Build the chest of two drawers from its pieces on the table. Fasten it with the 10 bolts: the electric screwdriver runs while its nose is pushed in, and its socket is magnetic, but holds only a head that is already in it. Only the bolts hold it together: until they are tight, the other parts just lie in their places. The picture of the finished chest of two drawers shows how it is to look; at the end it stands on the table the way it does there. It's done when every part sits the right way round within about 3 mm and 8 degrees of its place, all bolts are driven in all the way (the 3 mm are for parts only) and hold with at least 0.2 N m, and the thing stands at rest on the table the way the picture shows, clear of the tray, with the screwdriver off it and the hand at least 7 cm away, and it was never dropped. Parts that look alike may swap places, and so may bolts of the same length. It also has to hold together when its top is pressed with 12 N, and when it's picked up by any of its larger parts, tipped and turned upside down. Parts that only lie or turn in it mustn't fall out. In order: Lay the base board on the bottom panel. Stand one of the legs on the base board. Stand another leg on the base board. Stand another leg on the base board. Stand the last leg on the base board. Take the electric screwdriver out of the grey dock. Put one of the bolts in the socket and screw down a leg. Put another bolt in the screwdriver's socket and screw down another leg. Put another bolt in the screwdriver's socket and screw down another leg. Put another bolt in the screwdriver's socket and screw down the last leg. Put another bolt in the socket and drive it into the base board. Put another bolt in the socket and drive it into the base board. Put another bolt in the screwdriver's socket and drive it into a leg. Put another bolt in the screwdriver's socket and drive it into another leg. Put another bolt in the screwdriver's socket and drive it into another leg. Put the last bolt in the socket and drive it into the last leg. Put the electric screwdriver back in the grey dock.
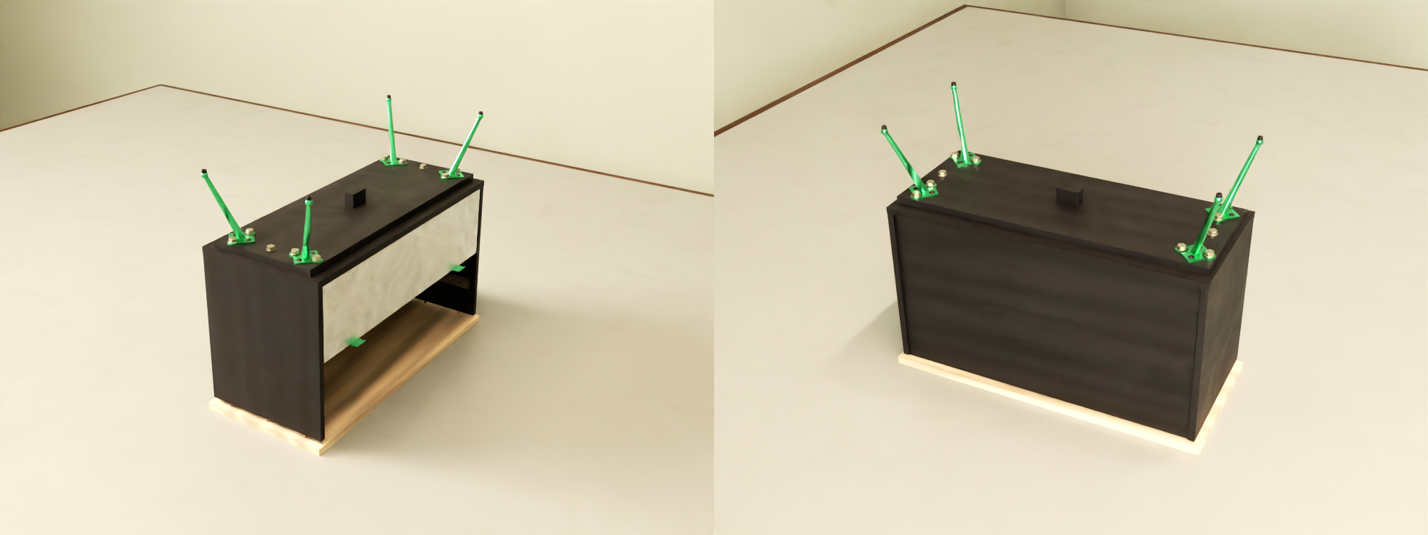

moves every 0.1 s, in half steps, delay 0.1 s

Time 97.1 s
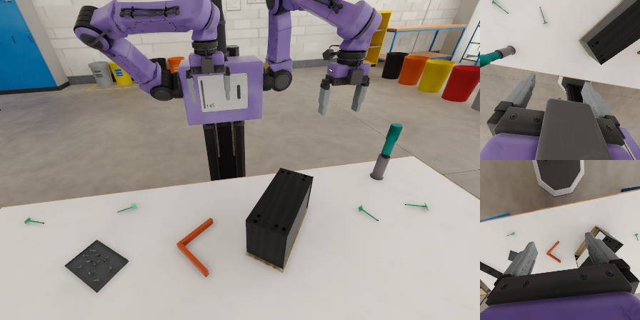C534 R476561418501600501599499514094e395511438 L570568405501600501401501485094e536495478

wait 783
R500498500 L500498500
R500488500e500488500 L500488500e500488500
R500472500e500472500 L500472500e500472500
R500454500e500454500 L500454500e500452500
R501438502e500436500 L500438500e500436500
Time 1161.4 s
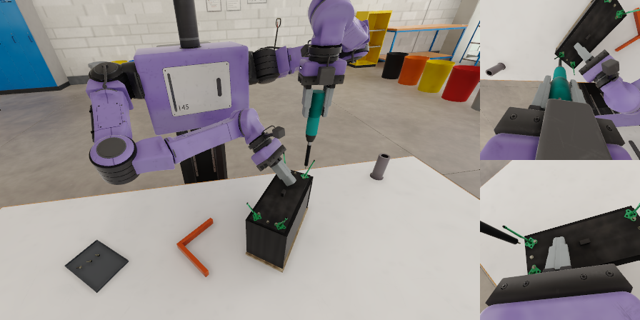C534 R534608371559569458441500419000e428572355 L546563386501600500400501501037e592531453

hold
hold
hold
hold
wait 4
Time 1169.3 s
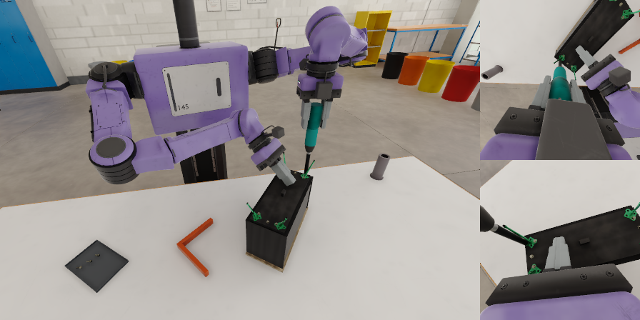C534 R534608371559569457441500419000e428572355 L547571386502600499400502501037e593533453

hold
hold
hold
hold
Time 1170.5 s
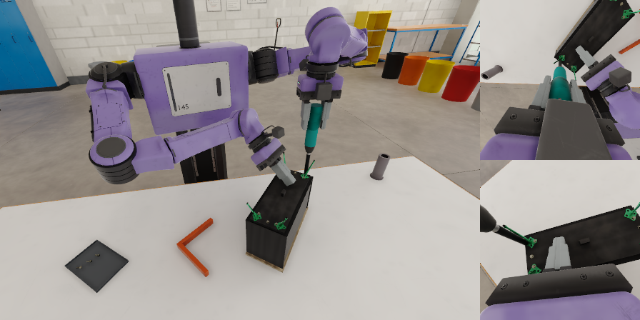C534 R534608371559569457441500419000e428572355 L546571385502600500400502501037e593533453

L502514499
hold
hold
L502514499
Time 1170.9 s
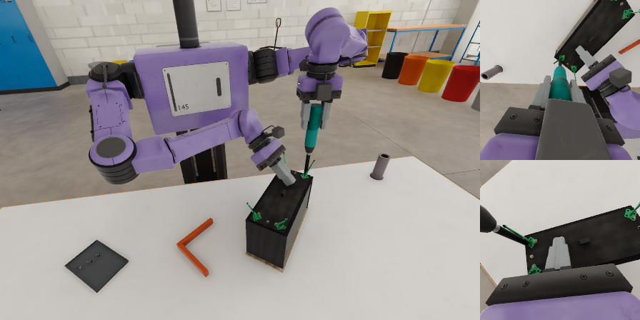C534 R534608371559569457441500419000e428572355 L546571385502600500400502501037e593533453

hold
hold
hold
hold
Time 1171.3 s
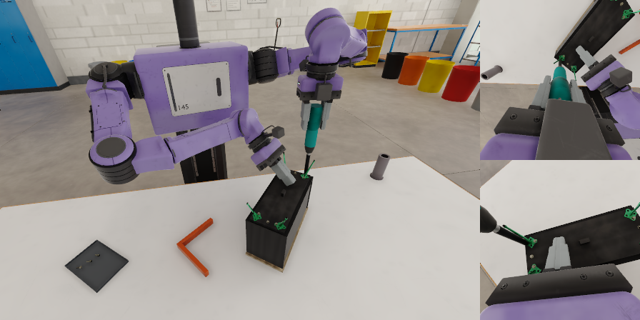C534 R534608371559569457441500419000e428572355 L547571386502600499400502501037e593534453

hold
hold
hold
hold
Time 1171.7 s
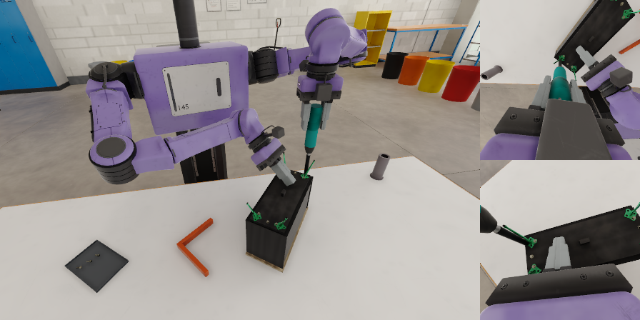C534 R534608371559569458441500419000e428572355 L547572386502600499400502501037e593534453

hold
hold
L501502497
L503490497e501504496
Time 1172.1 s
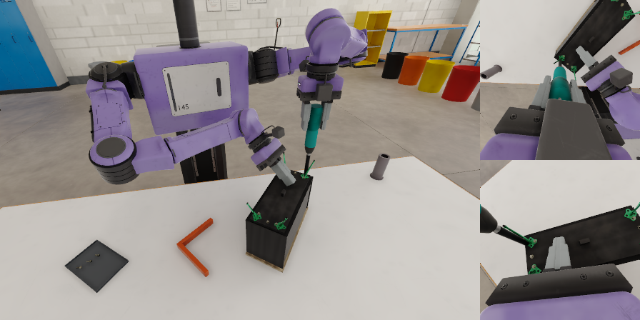C534 R534608371559569458441500419000e428572355 L547572385502600499400502500037e593534453

L503478497
L501470497
L500458500
L496448506
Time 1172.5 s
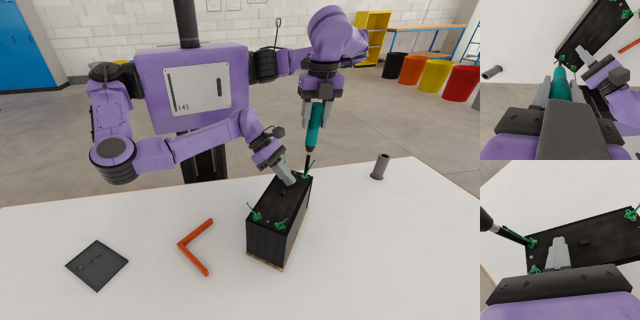C534 R534608371559569458441500419000e428572355 L547570385501600500400501501037e593534452

L496456506
hold
hold
hold
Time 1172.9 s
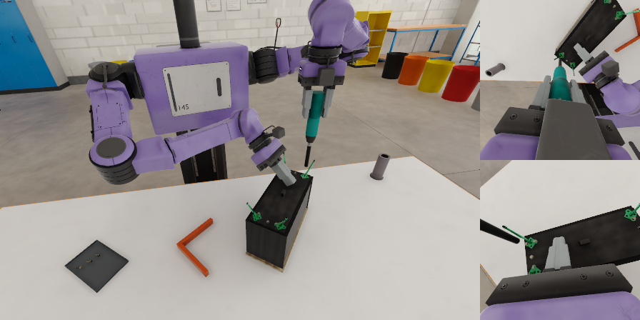C534 R534608371559569458441500419000e428572355 L546563386501600500400501501037e592531452

L500498500
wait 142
R499504498
R498486501e503496501
R495464498503504501500
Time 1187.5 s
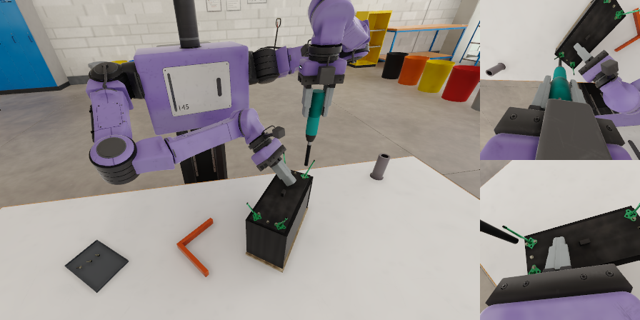C534 R534608371559569458441500419000e428572355 L546562386501600500400501501037e592531452

R483448483512516498500e492490495
R466444463521532493500
R449450446532548488500e464504489
R436456436537560485500
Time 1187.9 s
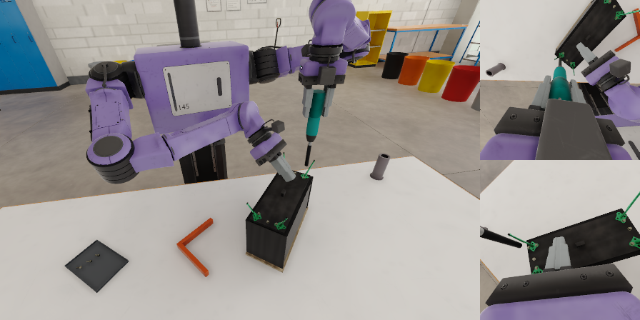C534 R532603369556571457436504423000e427570354 L547563386501600500400501501037e592530452

R430462430541566485500e452508490
R426466429541568485500
R424470430541568483500e447504489
R421472433541570483500
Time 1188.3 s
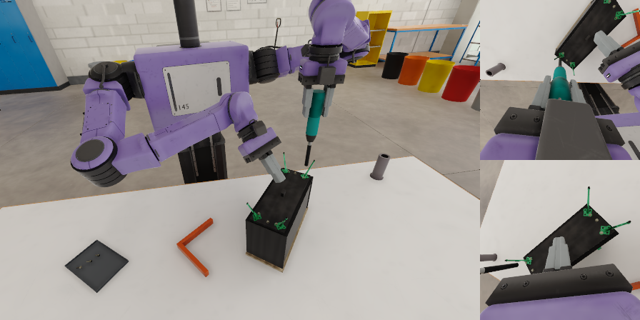C534 R522596359548576456416524451000e420571352 L546562386501600500400501501037e592530452

R419474435538570482500e446498492
R419476440538572482500
R418480442536572483500e447492494
R416484445534574483500
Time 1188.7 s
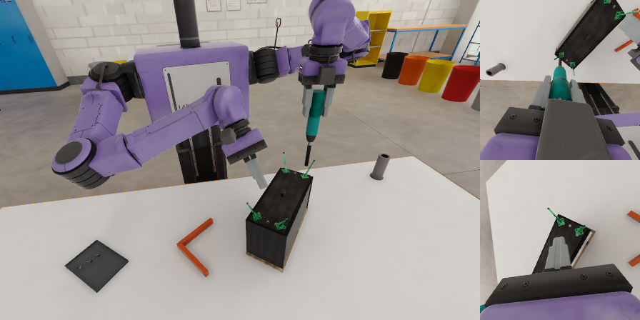C534 R509592349539581456408539490000e411571350 L546562386501600500400501501037e592530452

R414488450532574482500
R413490453532574482500e439482495
R412492457530576483500
R411494460530576483500e437482502
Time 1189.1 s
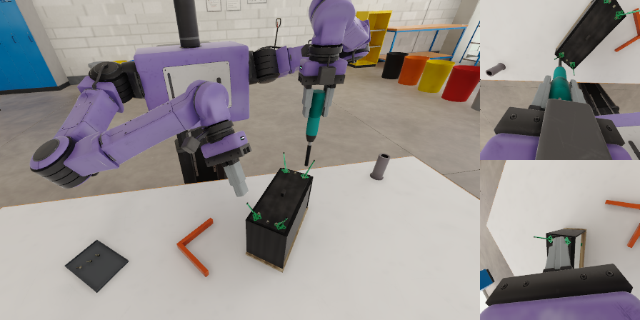C534 R496590341530586458417545533000e401568349 L547563386501600500400501501037e592530452

R411498460527576482500
R410500462526576482500
R408506463524576483500e431480508
R407506466522578484500
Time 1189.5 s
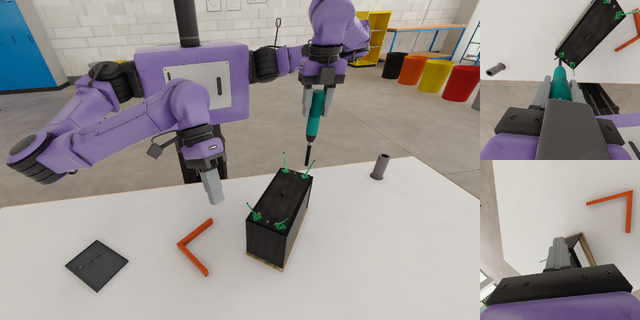C534 R483589335522589461443544569000e391565350 L546563386501600500400501501037e592530452

R408510469522578484500e433484516
R407512472520578484500
R406514476520578484500
R408516480518578485500e432482524
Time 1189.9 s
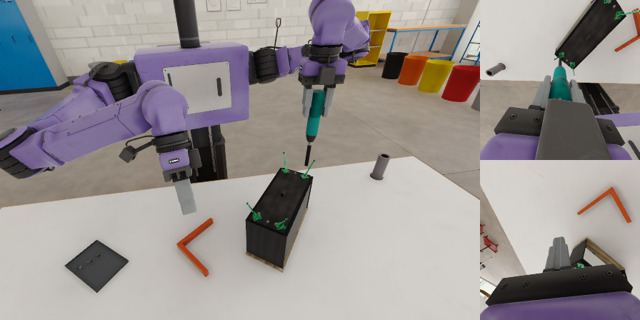C534 R468591330515592464481538590000e380562352 L546562386501600500400501501037e592530452

R407518483518578485500
R407520484516578486500
R408522486514578486500e436486536
R409522490514578486500
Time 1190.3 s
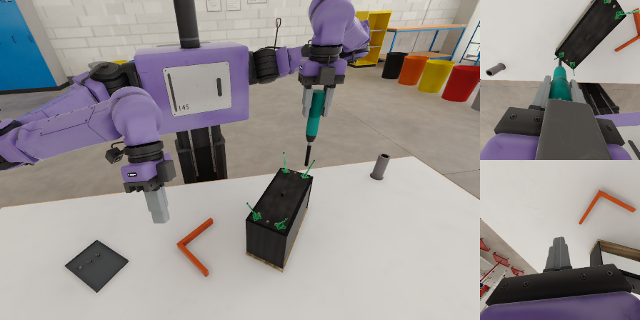C534 R454593327508594468524529593000e369559356 L546563386501600500400501501037e592531452

R410524492512580487500
R410526492510580488500
R409530495510580488500e445486543
R410532498510580488500
